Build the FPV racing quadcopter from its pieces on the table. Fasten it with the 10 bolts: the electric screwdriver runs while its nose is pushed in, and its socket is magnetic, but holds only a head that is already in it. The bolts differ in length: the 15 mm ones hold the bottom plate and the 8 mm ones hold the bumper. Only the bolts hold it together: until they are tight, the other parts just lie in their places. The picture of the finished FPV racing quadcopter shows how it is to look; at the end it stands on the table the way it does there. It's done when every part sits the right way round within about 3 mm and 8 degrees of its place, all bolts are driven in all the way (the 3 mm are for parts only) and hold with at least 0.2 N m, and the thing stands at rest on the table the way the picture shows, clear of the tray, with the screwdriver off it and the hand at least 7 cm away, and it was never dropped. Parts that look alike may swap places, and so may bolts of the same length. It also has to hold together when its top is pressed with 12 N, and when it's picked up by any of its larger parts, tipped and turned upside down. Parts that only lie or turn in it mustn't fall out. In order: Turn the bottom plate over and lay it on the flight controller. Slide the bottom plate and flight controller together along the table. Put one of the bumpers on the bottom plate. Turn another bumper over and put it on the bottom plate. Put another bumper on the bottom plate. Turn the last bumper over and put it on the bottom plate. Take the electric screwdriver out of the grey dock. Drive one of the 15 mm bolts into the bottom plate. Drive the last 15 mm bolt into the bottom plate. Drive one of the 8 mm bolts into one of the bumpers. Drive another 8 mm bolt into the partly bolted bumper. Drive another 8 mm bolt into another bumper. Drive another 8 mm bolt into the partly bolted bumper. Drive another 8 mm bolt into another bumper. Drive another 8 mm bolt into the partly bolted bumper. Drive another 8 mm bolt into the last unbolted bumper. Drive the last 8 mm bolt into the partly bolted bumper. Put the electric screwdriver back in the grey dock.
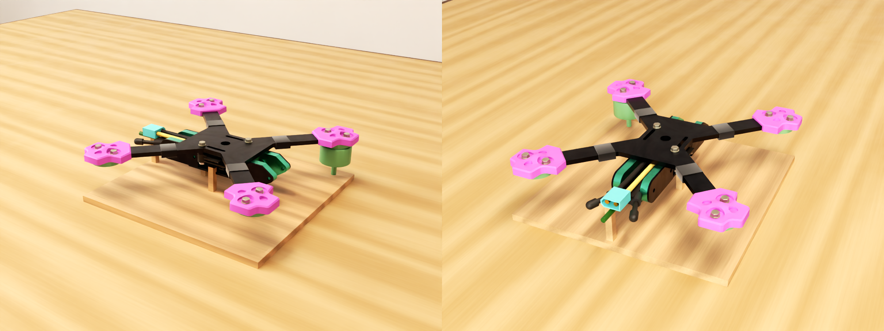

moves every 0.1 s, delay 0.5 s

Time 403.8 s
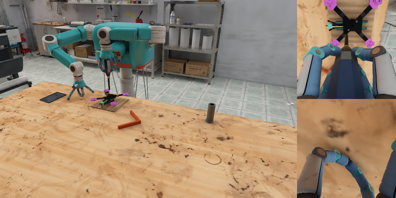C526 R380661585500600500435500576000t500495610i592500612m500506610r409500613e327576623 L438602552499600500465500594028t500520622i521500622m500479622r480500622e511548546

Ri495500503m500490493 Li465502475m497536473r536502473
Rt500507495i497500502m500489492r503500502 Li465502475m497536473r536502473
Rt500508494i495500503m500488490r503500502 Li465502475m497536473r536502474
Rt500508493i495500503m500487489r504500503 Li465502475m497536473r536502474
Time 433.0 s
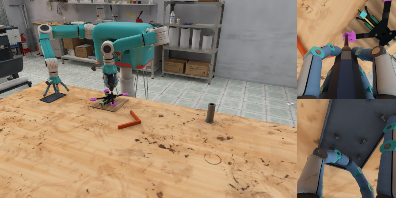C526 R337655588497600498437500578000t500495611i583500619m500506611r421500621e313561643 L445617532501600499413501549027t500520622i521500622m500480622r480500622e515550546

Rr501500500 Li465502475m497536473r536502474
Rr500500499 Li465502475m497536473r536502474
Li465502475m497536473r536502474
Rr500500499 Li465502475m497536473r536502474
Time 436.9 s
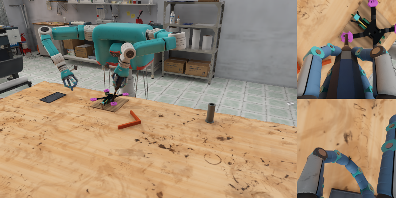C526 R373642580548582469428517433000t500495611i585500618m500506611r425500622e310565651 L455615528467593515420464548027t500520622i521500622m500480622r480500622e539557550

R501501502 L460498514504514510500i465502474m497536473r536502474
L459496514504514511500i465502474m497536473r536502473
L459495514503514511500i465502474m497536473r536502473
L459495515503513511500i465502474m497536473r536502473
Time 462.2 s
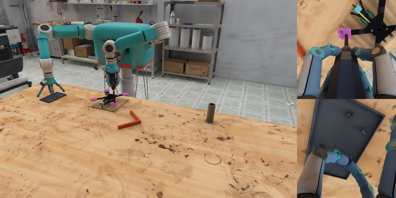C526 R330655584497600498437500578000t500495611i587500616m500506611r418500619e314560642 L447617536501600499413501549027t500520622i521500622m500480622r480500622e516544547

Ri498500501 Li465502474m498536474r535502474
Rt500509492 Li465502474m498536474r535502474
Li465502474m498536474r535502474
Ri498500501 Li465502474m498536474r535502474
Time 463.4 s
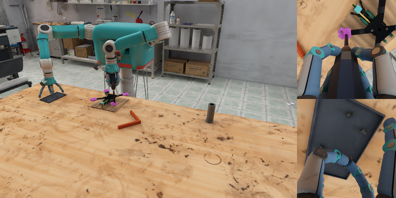C526 R330655584497600498437500578000t500495611i578500621m500506611r424500622e314560642 L447617536501600499413501549027t500520622i521500622m500480622r480500622e516545547

Li465502474m498536474r535502474
Li465502474m498536474r535502474
Li465502474m498536474r535502474
Li465502474m498536474r535502474
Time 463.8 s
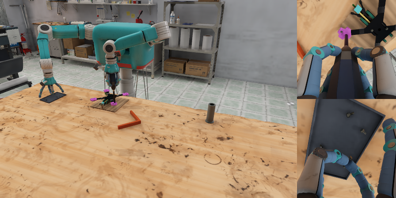C526 R330655584497600498437500578000t500495611i577500621m500506611r424500622e314560642 L447617536501600499413501549027t500520622i521500622m500480622r480500622e516545547

Li465502474m498536474r535502474
Li465502474m498536474r535502474
Li465502474m498536474r535502474
Li465502474m498536474r535502474
Li465502474m498536474r535502474
Li465502474m498536474r535502474
R501498500 Li465502474m498536474r535502474
R504497500499496499500 L502499501501500501500i465502474m498536474r535502474
R508495499498490497500 L504496500501500503500i465502474m498536474r535502474
R515493499496482495500 L509497498502500506500i465502474m498536474r535502474
R523492500494475493500 L513498497504500510500i465502474m498536474r535502474
R527490500492470492500 L516499495506500513500i465502474m498536474r535502474
R529489500490467492500 L518500494506500514500i464502474m498536474r535502475
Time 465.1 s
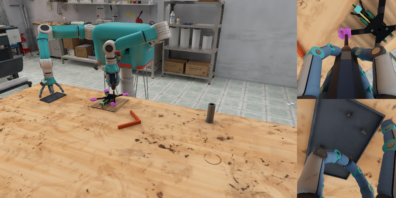C526 R330655584497600498436500577000t500495611i575500622m500506611r424500622e314560642 L447617536501600499413501549027t500520622i521500622m500480622r480500622e516545547

R530489500488467493500 L517501495506500514500i464502474m498536474r535502475e534508507
R530489499487467493500 L515501496505500512500i464502474m498536474r535502475
R530489499486467494500e498501506 L511500496504500509500i464502474m498536474r535502475
R530489499484468495500 L506499497503500505500i464502474m498536474r535502475e511506503
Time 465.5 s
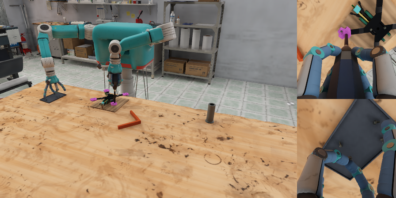C526 R340652583509599490414513549000t500495611i575500622m500506611r424500622e312560645 L452617535487599505414486549027t500520622i521500622m500480622r480500622e528547548

R530489498483469496500e498505505 L503495499501500502500i464502473m498536473r535502474
R530491499482469496500 L502492501i465502474m498536474r535502474
R529487496479470497500 L499489501500501501500i464502474m498536474r535502474
R530490498479471498500 L497490502i464502474m498536474r535502474
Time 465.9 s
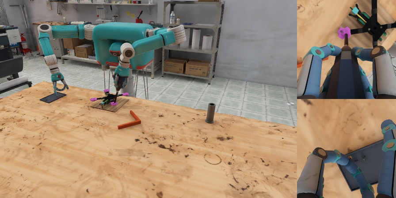C526 R351649582524595482404526506000t500495611i575500622m500506611r424500622e311561648 L457618533471595511418469548027t500520622i521500622m500480622r480500622e538549550

R530489497479472499500 L488488503502504502500i464502474m498536474r535502475
R528490498479475500500 L478486506503508503500i464502474m498536474r535502475
R522492500482481500500 L468489508503511505500i464502474m498536474r535502475
R515493501487487500500 L461491509504513507500i464502474m498536474r535502474
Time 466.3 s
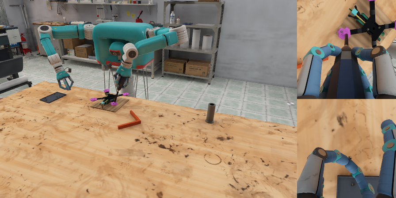C526 R365644580540587473415526455000t500495611i575500622m500506611r424500622e310563650 L458617532468594513419465547027t500520622i521500622m500480622r480500622e541550551

R508495501493493499500 L459494509505515508500i464502474m498536474r535502474
L458494509504515509500i464502474m498536474r535502475
R500499501500500500500 L457495511504514510500i464502474m498536474r535502475
L456494512504513511500i464502474m498536474r535502475
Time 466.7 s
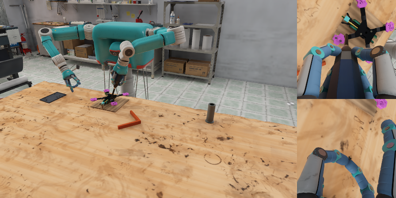C526 R378640579554577465442505419000t500495611i575500622m500506611r424500622e310568651 L449612534465591520426460554027t500520622i521500622m500480622r480500622e535551549

L456495512504513511500i464502474m498536474r535502475
L456498511503513511500i464502474m498536474r535502475
L456499511503513511500i464502474m498536474r535502475
L457498513503512512500i464502474m498536474r535502475
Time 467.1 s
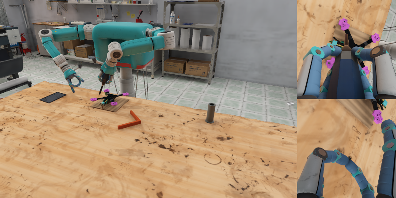C526 R380639579557574464447500415000t500495611i575500622m500506611r424500622e310570651 L433611538460586533443449564027t500520622i521500622m500480622r480500622e524556546

L465499516502509510500i464502474m498536474r535502475
L476501519501506508500i464502474m498536474r535502475
R501498501 L489504521501504505500i464502474m498536474r535502475
L498507523i464502474m498536474r535502475
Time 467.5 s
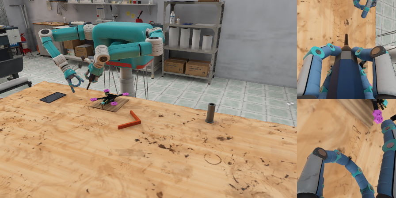C526 R380639579557574464447500415000t500495611i575500622m500506611r424500622e310570651 L411610543454575548468436570027t500520622i521500622m500480622r480500622e502566546

L502506519i464502474m498536474r535502475e508501497
Re500497497 L503503513i464502474m498536474r535502475
L502500507i464502474m498536474r535502475
Li464502474m498536474r535502475
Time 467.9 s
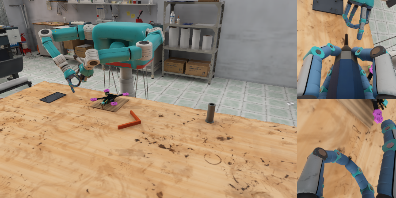C526 R380639579557574464447500415000t500495611i575500622m500506611r424500622e310569651 L400611551452568555484431571027t500520622i521500622m500480622r480500622e493571548

Li464502474m498536474r535502475
Li464502474m498536474r535502475
Li464502474m498536474r535502475
Rt500509493 Li464502474m498536474r535502475
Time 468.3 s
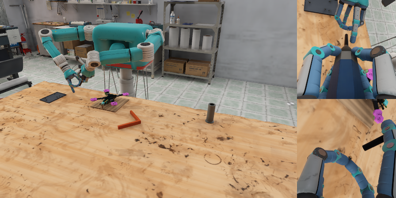C526 R380639579557574464447500415000t500495611i575500622m500506611r424500622e310569651 L400614557451568555484431571027t500520622i521500622m500480622r480500622e496572547

Li464502474m498536474r535502475
Rm500485487 Li464502474m498536474r535502475
Li464502474m498536474r535502475
Li464502474m498536474r535502475
Li464502474m498536474r535502475
Li464502474m498536474r535502475
Li464502474m498536474r535502475
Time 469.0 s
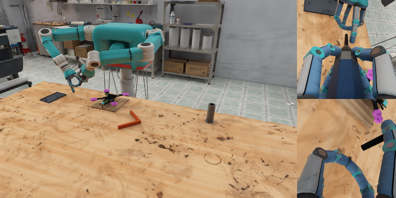C526 R380639579557574464447500415000t500495611i575500622m500506611r424500622e310569651 L400614557451568555484431571027t500520622i521500622m500480622r480500622e496572547

Li464502474m498536474r535502475
Li464502474m498536474r535502475
Li464502474m498536474r535502475
Li464502474m498536474r535502475
Li464502474m498536474r535502475
Li464502474m498536474r535502475
Li464502474m498536474r535502475
Li464502474m498536474r535502475
R502498499 Li464502474m498536474r535502475
R506497496 Li464502474m498536474r535502475
R509496493 Li464502474m498536474r535502475
R509497493 Li464502474m498536474r535502475
R507497494 Li464502474m498536474r535502475
R504496497 Li464502474m498536474r535502475
R502496499 Li464502474m498536474r535502475
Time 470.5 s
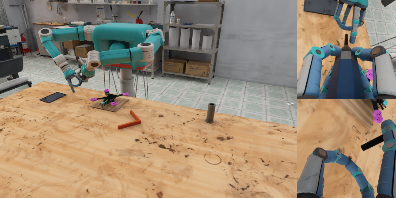C526 R380639579557574464447500415000t500495611i575500622m500506611r424500622e310569650 L400614557451568555484431571027t500520622i521500622m500480622r480500622e496572547

R501496499 Li464502474m498536474r535502475
Li464502474m498536474r535502475
Li464502474m498536474r535502475
Li464502474m498536474r535502475
